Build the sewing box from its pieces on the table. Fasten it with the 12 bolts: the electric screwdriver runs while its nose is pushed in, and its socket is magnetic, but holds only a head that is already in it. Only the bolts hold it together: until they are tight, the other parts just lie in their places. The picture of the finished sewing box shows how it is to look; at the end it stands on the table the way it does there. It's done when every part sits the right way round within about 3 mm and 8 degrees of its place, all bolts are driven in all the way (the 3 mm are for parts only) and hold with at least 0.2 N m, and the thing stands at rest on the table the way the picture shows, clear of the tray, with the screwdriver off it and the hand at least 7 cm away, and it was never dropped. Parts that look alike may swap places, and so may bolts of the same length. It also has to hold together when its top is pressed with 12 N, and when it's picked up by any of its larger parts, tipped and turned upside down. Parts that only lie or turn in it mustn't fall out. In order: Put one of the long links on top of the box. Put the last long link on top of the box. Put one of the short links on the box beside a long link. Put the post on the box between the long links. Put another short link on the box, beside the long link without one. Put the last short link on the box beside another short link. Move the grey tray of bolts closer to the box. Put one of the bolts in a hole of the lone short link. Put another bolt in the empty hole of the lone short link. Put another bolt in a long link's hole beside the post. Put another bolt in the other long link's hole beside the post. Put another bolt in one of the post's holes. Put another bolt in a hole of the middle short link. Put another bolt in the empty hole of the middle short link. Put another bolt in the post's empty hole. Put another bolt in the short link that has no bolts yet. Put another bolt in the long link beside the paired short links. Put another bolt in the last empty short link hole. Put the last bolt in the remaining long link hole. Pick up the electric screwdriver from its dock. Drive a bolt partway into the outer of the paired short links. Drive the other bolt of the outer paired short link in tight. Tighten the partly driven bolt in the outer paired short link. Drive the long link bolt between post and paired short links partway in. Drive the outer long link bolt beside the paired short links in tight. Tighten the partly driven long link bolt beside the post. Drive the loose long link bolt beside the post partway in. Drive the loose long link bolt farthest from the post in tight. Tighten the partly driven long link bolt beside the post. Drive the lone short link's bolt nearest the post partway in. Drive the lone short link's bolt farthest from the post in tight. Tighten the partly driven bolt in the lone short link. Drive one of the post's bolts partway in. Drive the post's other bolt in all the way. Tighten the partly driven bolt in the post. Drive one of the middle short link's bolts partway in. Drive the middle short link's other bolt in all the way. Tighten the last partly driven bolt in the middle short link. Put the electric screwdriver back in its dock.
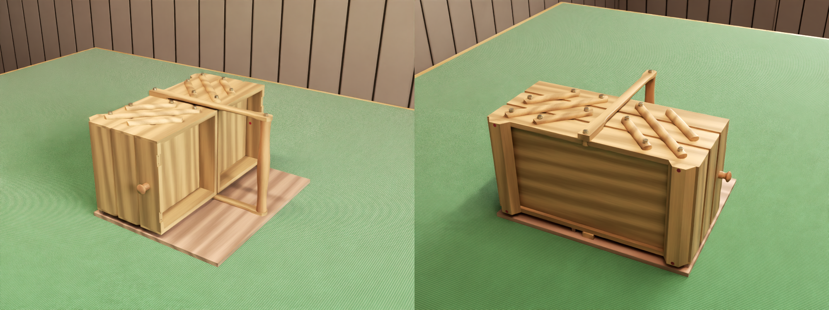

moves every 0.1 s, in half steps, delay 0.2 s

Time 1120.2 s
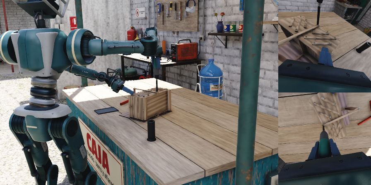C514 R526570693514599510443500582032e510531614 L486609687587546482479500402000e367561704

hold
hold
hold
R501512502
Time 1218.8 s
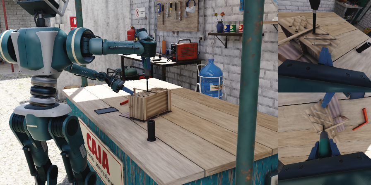C514 R511572696513599509443500582032e509533619 L486609687587546482479500402000e367560703

R500460503
R498454501
R493462501
R479486500
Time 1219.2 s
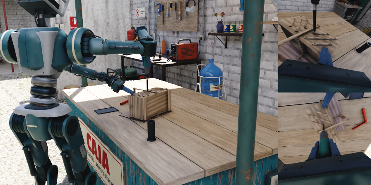C514 R511566697513599509443500582032e509532620 L486609687587546482479500402000e367560703

R460500500
R449506499
R446508499
R456506498
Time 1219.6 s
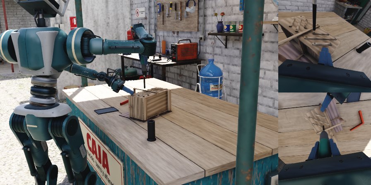C514 R504565697513599509443500582032e509532621 L486609687587546482479500402000e367560703

R472504498
R487500501
hold
hold
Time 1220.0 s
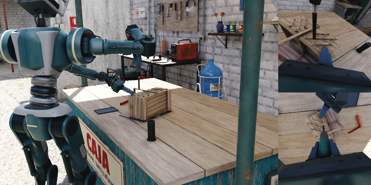C514 R497566696513599509443500582032e508533623 L486609687587546482479500402000e367560703

hold
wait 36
R499500498
R497506497
R496514495
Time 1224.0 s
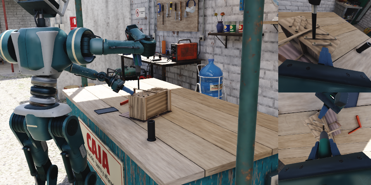C514 R497566697513599509443500582032e508533623 L486609687587546482479500402000e367560703

R495518497
R495514497
R497508500
R500504500
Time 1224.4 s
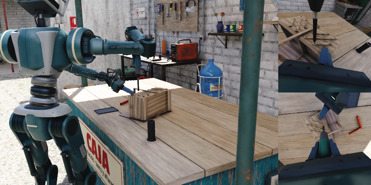C514 R496569696513599509443500582032e509534622 L486609687587546482479500402000e367560703

R500504500
hold
R500504500
hold
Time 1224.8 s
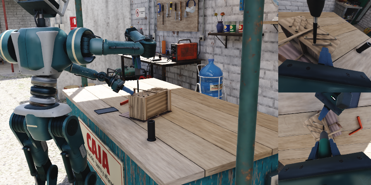C514 R496570696513599509443500582032e509534621 L486609687587546482479500402000e367560703

R500506500
R500508500
R500510500
hold
R500510500
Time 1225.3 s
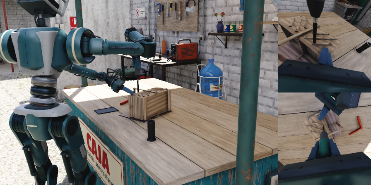C514 R496571696513599509443500582032e509534622 L486609687587546482479500402000e367560703

R500510500
R500512500
R500514500
hold
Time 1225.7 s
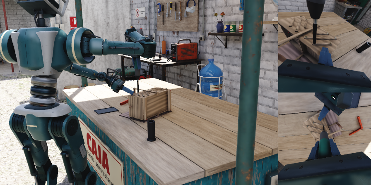C514 R496571696513599510442500582032e509534621 L486609687587546482479500402000e367560703

hold
hold
hold
hold
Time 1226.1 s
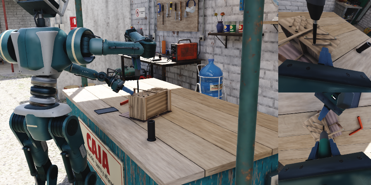C514 R496572696513599510443500582032e509534621 L486609687587546482479500402000e367560703

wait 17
R500502500
R500496500
hold
hold
R500508500
R500514500
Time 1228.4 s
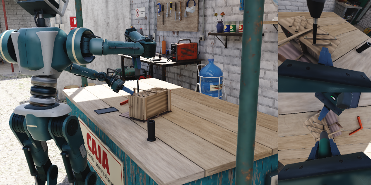C514 R496571696513599509443500582032e509534621 L486609687587546482479500402000e367560703

R500516500
R500516500
hold
hold
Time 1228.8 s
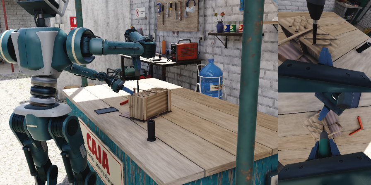C514 R496572696513599510442500582032e509534621 L486609687587546482479500402000e367560703

hold
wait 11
R501510502
R501486502
R500458500
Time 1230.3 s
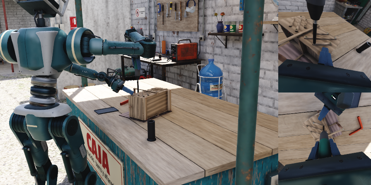C514 R496572696513599510443500582032e509535621 L486609687587546482479500402000e367560703

R499454498
R500464494
R503486476
R506498455
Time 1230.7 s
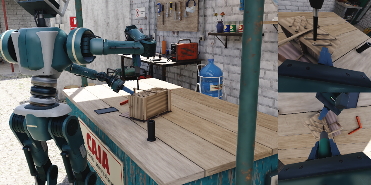C514 R496565696513599509443500582032e509532623 L486609687587546482479500402000e367560703

R505506445
R505508445
R503506458
R503502473
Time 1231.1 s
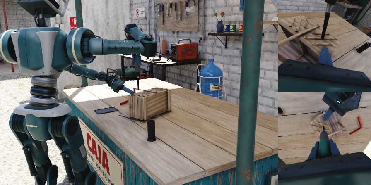C514 R497565687513599509443500582032e510532612 L486609687587546482479500402000e367560703

R501502489
hold
hold
R500498500
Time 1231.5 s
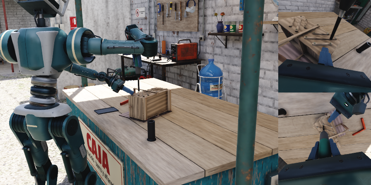C514 R497566682513599509443500582032e510531608 L486609687587546482479500402000e367560703

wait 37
R499502498
R499510496
R498516494
R496516495
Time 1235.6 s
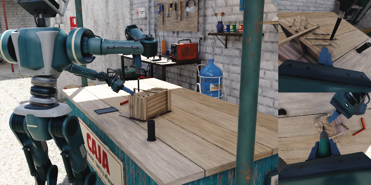C514 R497567682513599509443500582032e510532608 L486609687587546482479500402000e367560703

R496512498
R500508500
R500504500
R500502500
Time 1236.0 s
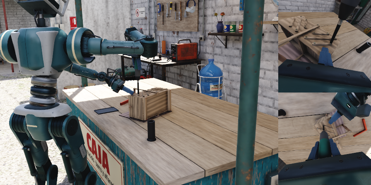C514 R497570681513599509443500582032e510532607 L486609687587546482479500402000e367560703

R500502500
R500504500
R500506500
R500508500
R501508502
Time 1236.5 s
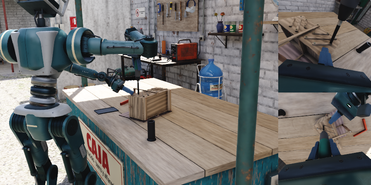C514 R497570681513599509443500582032e510532606 L486609687587546482479500402000e367560703

R501508502
R503510500
R503512500
R502514499
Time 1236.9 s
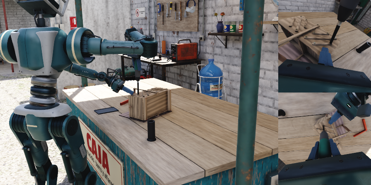C514 R497571681513599510443499582032e510532606 L486609687587546482479500402000e367560703

R497514500
hold
R506514498
hold
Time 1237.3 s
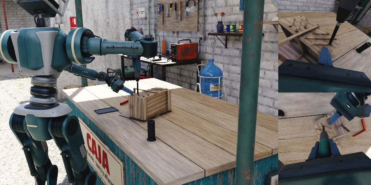C514 R497571682514598511443498582032e510532606 L486609687587546482479500402000e367560703

hold
hold
hold
hold
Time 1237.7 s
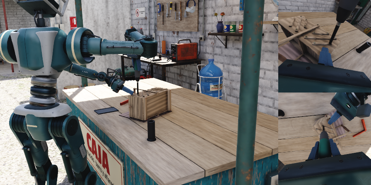C514 R497571682513598511443498582032e510532606 L486609687587546482479500402000e367560703

hold
hold
hold
hold
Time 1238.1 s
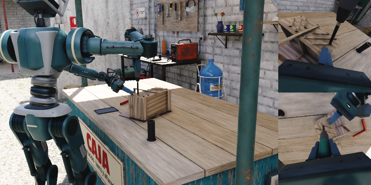C514 R497571681514599510443499582032e510532606 L486609687587546482479500402000e367560703

hold
hold
R503514495
hold
